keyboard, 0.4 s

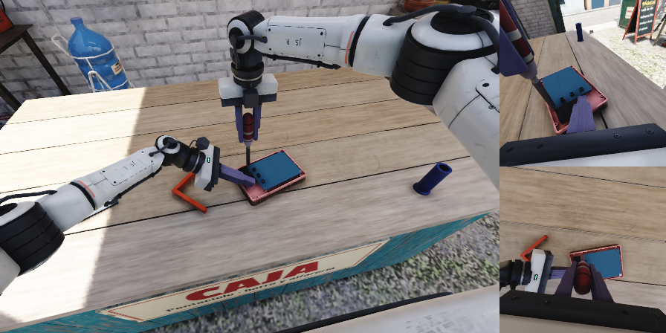R -5 395 454, 0 100 2, 98 0 19, 30. L 1 522 387, 83 56 4, 5 0 -100, 0. Base. Camera 560, 0 76 65, 100 0 0

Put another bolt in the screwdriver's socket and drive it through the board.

R> r7 x29
